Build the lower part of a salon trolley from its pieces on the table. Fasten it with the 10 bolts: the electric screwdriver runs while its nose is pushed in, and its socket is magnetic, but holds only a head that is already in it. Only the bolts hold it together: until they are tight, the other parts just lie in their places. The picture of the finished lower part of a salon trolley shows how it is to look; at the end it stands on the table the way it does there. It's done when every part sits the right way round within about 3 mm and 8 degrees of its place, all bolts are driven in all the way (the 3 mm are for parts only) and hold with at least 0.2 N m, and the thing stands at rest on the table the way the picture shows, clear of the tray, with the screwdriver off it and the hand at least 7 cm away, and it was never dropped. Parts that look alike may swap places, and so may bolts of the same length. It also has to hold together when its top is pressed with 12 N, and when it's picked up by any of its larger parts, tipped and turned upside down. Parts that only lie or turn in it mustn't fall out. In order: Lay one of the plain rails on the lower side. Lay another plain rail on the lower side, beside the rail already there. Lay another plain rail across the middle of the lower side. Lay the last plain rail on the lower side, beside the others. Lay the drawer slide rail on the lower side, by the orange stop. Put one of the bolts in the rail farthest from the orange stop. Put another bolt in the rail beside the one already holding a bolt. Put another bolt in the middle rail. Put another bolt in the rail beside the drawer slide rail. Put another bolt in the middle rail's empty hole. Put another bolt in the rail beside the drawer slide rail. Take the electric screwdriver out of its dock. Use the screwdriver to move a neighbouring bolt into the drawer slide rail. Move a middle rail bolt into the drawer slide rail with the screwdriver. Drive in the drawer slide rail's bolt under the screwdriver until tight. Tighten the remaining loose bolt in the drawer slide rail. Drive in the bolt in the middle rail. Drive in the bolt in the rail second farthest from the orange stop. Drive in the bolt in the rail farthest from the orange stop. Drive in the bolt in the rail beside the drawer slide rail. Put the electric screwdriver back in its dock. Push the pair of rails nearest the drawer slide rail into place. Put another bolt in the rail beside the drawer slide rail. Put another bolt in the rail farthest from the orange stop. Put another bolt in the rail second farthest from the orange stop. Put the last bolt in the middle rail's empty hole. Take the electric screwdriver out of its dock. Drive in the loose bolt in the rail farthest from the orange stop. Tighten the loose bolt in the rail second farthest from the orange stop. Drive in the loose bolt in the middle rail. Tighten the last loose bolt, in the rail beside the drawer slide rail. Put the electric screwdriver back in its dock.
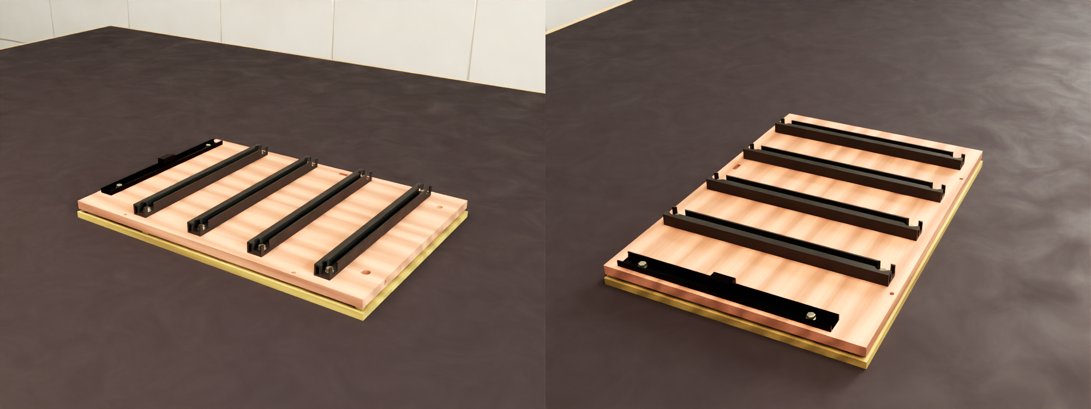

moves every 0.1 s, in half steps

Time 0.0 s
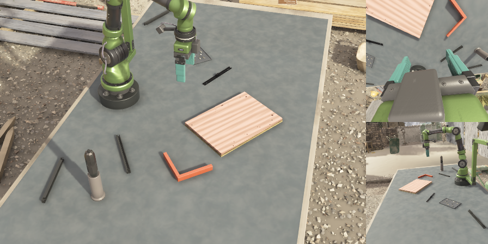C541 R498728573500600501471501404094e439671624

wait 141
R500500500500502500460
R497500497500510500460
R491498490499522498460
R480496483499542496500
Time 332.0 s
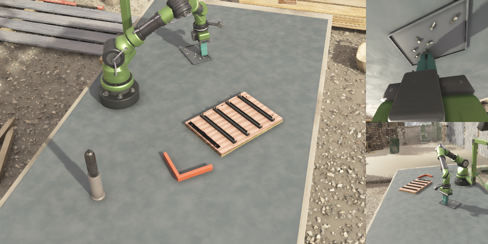C541 R518799710510600502475501597006e492704644

R500494500500500500504
R502484499
R503470495499502498500e493486485
R502454487501506497500
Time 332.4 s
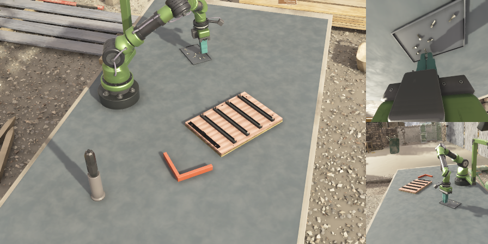C541 R518795709511599502476501597006e491702643

R501448470501514491500
R500452446503524482500
R501458422502534474500
R502462405501542470500
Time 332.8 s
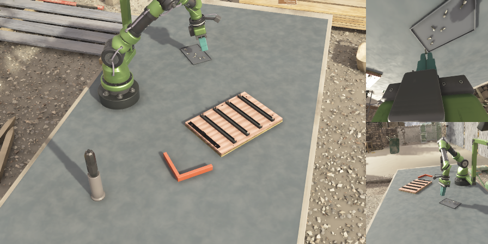C541 R519785696525597501496500600006e482691635

R503466394499546469500
R506468389494548468500
R504472386492548467500e422454499
R501480382489548466500
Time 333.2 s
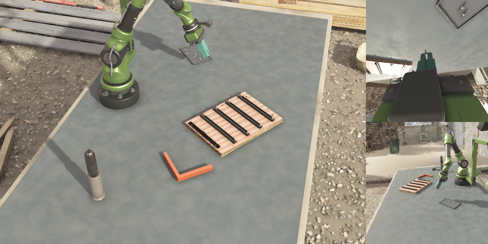C541 R520779672546588485530500595006e463678632

R499488381486550467500
R497492382482550470500
R495492382480550470500
R493492383479550471500
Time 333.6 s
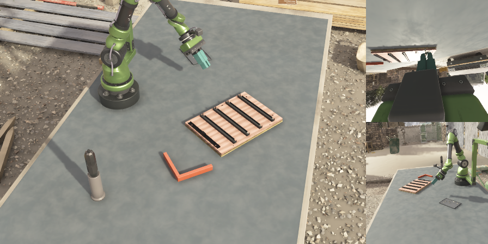C541 R519777647554572457562500578006e457675634

R491494383475550472500
R493498381471548475500e549524497
R491504381471548480500
R487510385469550482500
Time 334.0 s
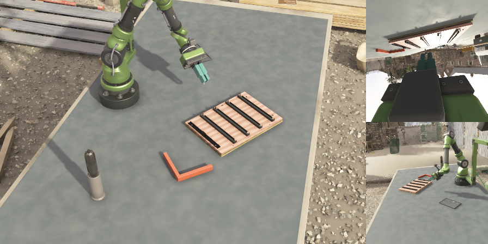C541 R518776625546555430583500555006e465679634

R486512387467550483500
R485514385467548487500
R488518395470542490500
R490526415475534495500
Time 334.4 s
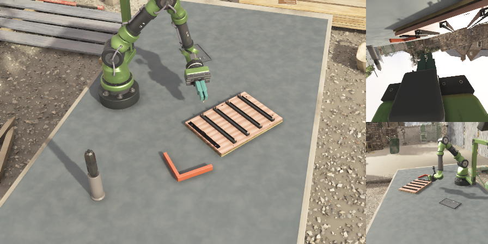C541 R515780599520530407598500521006e480689634

R495532443482524497500e553554490
R498538473
R500534492498504501500
R500522500
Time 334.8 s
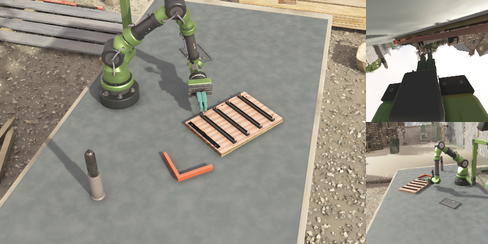C541 R514786593512524404599500513006e489698633

R500510500500500500500
hold
hold
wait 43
R499504503
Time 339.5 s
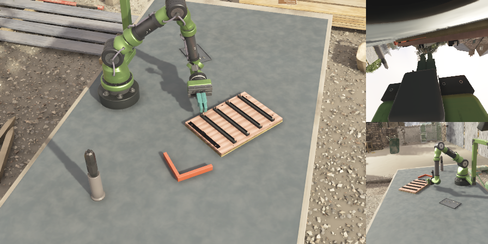C541 R514787593512524404599500513005e489699633

R499508503
R501510502
R502510499
R500510500
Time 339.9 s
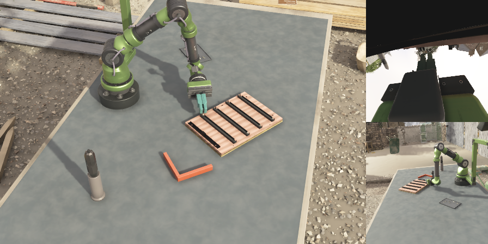C541 R514789594512524404599500513005e491701633

R500508500
R500506500
R500504500
hold
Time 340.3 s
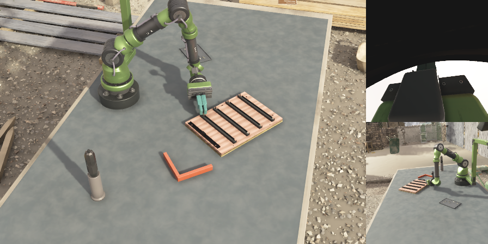C541 R514790594512524404599500513005e491702633

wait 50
R500500500500500500514
R500500500500500500505
hold
hold
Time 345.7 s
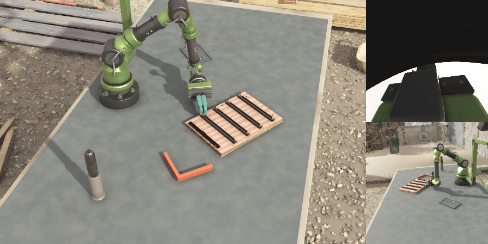C541 R514790594512524404599500513010e491702633

hold
hold
R500498500
R500492500
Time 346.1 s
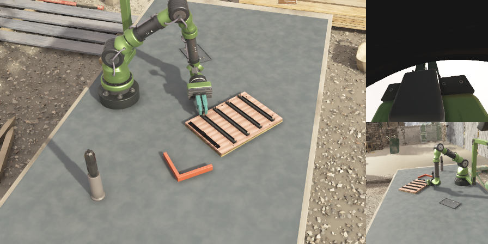C541 R514790594512524404599500513010e491702633

R499480503
R498466507503502501500
R496460520506512500500
R491462545513524500500
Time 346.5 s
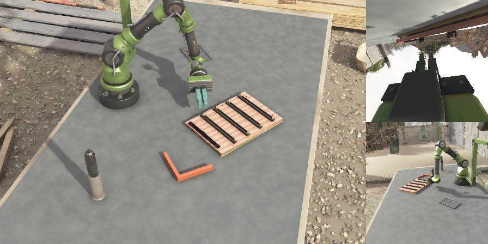C541 R513783597507527404600500507010e487696633

R486472571523538499500e480478502
R483484595530550497500
R479492609534558496500
R478494618535560491500
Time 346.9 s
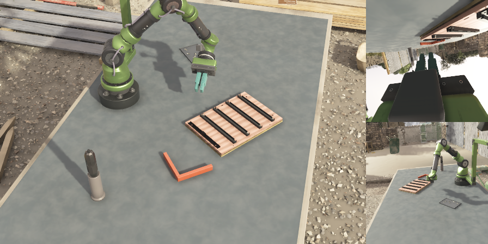C541 R510780614479545413597500476010e484693635

R478494620534560487500e505506494
R481496623533560484500
R484500624530562480500
R486504626526562477500
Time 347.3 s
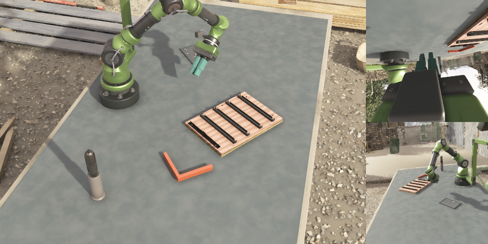C541 R505779644452569446574500433010e485694634

R488506625525562473500
R488508623522562470500e497496484
R490508622519562467500
R492508622515562466500
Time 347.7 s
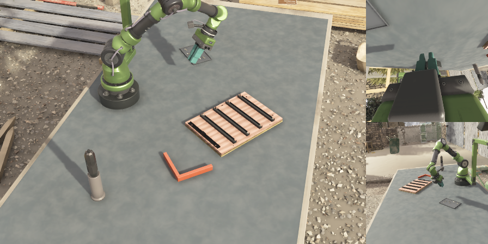C541 R503780670453586479539499408010e484693632

R494508621512562465500
R497512620508562464500
R498516616503562463500
R497518614501562464500
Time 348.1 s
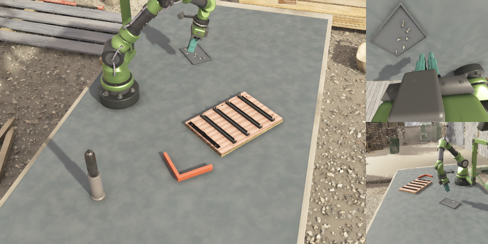C541 R502783694472596500496498400010e480689638

R498522609497560463500e481492560
R498528603493558464500
R501534590493550471500
R502538566494538479500
